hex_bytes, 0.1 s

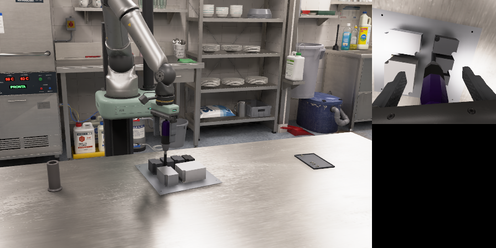R -72 441 1321, -1 100 -1, -65 0 76, 84. Base. Camera 595, 0 29 96, 100 -2 0

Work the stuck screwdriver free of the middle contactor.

8048027FA7F37F87E33B6800800800
